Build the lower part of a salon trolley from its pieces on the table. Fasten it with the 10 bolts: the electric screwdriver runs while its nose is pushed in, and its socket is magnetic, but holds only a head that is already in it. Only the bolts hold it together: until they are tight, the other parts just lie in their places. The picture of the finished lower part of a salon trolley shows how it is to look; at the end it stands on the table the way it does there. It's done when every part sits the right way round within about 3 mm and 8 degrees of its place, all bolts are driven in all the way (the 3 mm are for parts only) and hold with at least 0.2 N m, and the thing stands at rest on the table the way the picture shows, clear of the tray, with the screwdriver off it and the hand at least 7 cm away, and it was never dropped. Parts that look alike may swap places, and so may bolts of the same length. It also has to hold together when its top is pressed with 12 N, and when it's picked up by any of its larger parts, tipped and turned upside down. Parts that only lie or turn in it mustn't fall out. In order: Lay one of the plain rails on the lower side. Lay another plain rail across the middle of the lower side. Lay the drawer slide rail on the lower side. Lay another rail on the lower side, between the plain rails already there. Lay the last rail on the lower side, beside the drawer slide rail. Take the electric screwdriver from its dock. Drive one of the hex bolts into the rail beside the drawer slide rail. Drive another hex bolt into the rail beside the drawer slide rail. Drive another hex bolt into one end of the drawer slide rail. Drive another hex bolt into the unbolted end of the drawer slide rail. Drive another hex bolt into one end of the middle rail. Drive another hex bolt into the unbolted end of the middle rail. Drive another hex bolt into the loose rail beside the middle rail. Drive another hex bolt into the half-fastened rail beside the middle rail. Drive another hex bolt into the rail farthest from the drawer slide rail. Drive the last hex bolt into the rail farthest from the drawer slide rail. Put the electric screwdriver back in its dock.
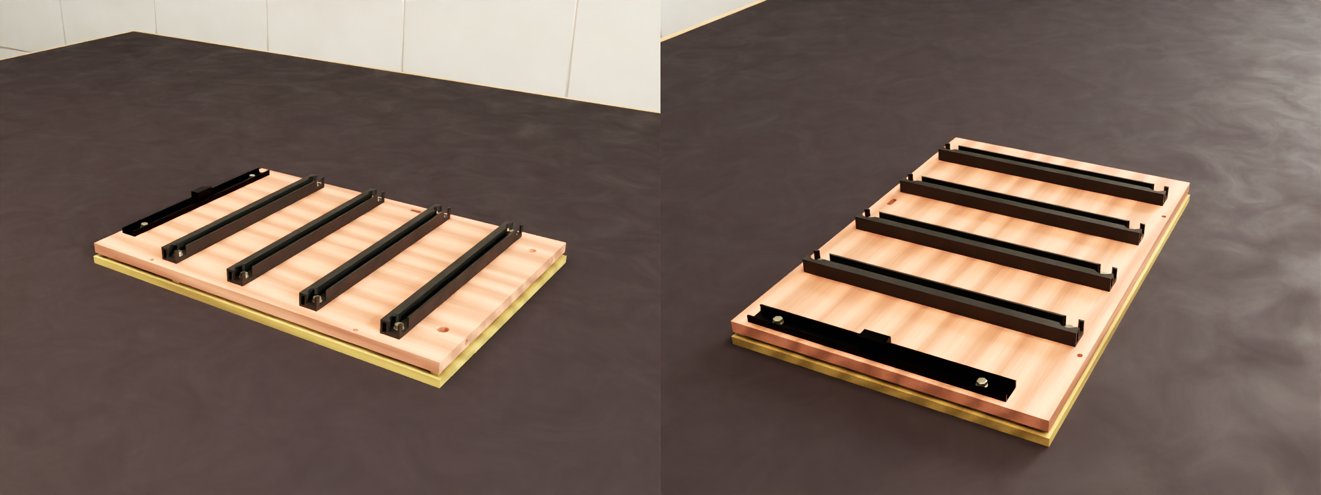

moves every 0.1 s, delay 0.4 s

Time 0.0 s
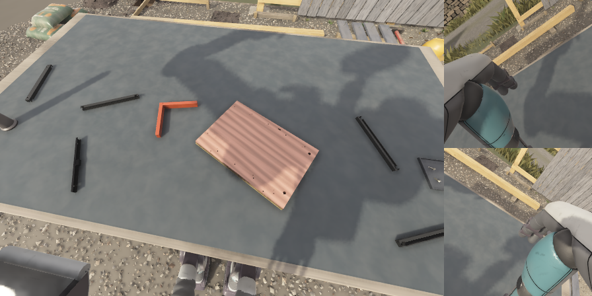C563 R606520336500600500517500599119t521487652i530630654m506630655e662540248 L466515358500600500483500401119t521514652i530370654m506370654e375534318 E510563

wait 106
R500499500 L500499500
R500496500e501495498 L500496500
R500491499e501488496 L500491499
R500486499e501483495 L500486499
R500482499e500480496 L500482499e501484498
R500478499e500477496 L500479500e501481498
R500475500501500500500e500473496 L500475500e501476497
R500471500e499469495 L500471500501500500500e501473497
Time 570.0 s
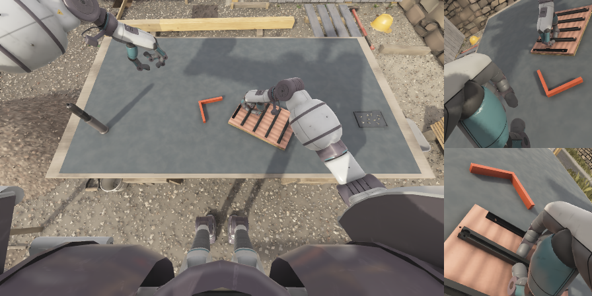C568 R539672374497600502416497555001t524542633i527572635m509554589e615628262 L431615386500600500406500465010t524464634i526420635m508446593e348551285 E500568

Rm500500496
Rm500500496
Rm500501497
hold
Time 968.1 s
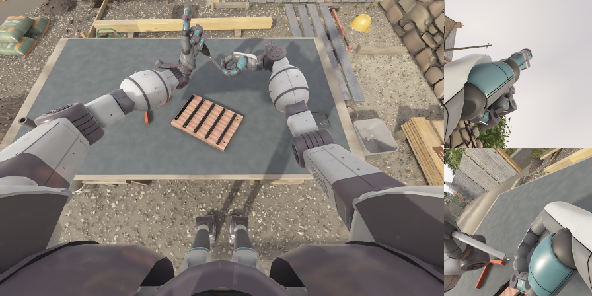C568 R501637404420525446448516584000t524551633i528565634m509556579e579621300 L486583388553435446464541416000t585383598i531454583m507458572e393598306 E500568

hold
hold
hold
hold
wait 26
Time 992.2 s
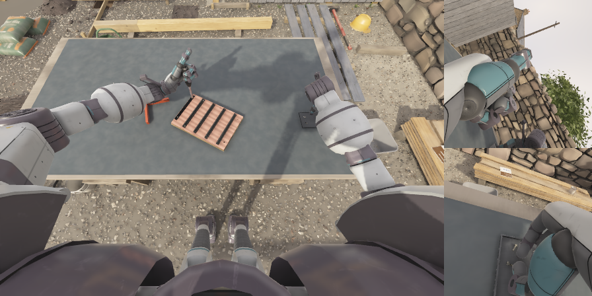C568 R627672367502598517597502475000t524544633i527573635m509554592e628622254 L476624385586470458458508409000t585383598i531454583m507458572e375590298 E500568

L500503500
L500503500
hold
hold
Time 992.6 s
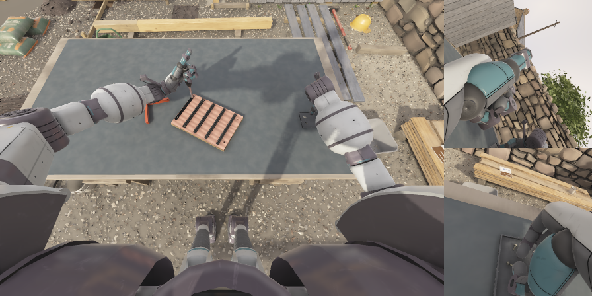C568 R627672367502598517597502475000t524544633i527573635m509554592e628622254 L476624385586471458458508409000t585383598i531454583m507458572e375590298 E500568

hold
L499503500e504512493
L500504500
hold
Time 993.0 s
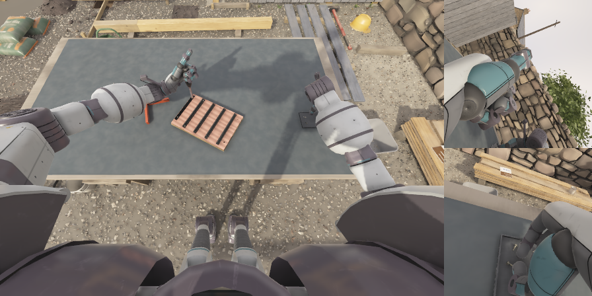C568 R627672367502598517597502475000t524544633i527573635m509554592e628622254 L477624385586471458458508409000t585383598i531454583m507458572e375590298 E500568

hold
hold
L499504500
L499504500
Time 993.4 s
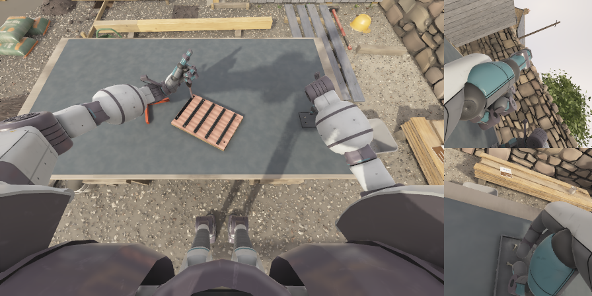C568 R627672368502598517597502475000t524544633i527573635m509554592e628622254 L477625385586471458458509409000t585383598i531454583m507458572e376593296 E500568

hold
hold
L500504500
hold
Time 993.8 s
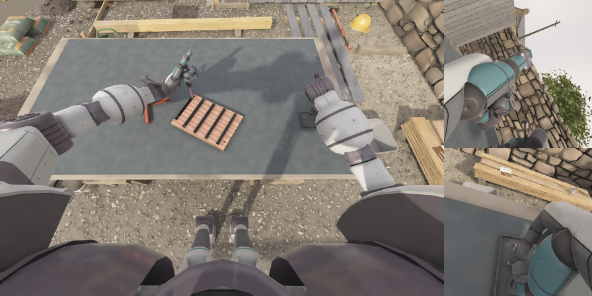C568 R627672368502598517597502475000t524544633i527573635m509554592e628622254 L476625385586471458459509409000t585383598i531454583m507458572e376593296 E500568

hold
L499504500498500498500
hold
hold
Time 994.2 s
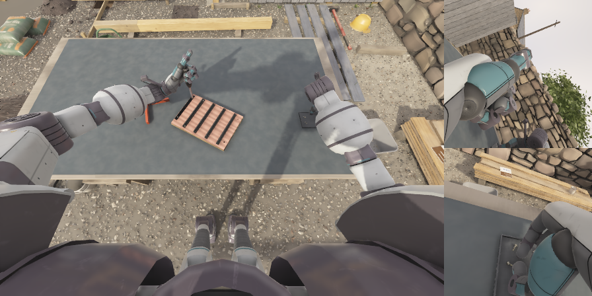C568 R627672368502598517597502475000t524544633i527573635m509554592e628622254 L477625385586471458458509409000t585383598i531454583m507458572e376593296 E500568

L500504500
hold
hold
L500504500
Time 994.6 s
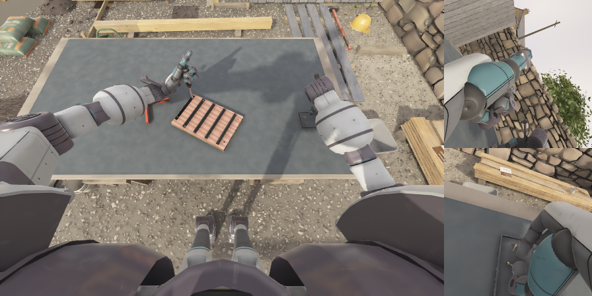C568 R627672368502598517597502475000t524544633i527573635m509554592e628622254 L476625385586471458459509409000t585383598i531454583m507458572e376593296 E500568

hold
hold
L500505500
hold
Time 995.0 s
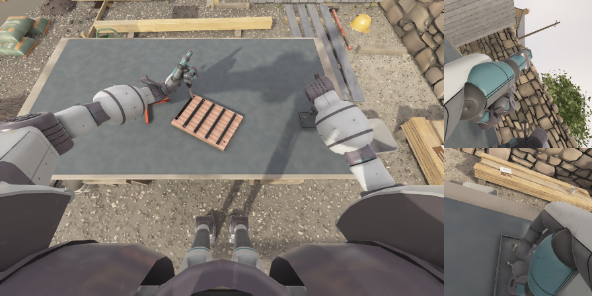C568 R627672368502598517597502475000t524544633i527573635m509554592e628622254 L476625385586471458459509409000t585383598i531454583m507458572e376593296 E500568

hold
hold
hold
hold
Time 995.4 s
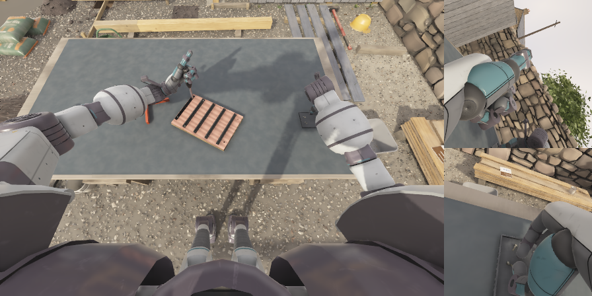C568 R627672368502598517597502475000t524544633i527573635m509554592e628622254 L476626385586471458459509409000t585383598i531454583m507458572e376594296 E500568

hold
hold
hold
hold
